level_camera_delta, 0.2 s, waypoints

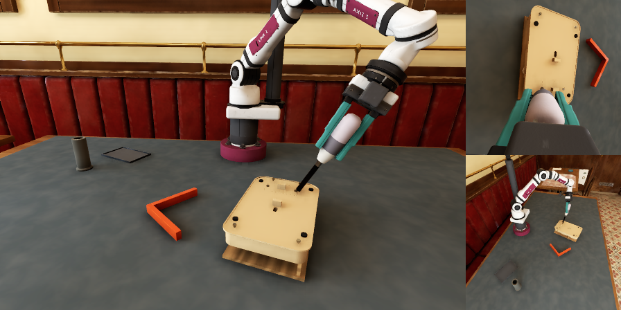R 196 162 473, -49 87 -6, -83 -45 32, 33. Camera 334, 0 35 94, 100 -1 0

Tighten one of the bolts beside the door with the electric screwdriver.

R494482504498500495467
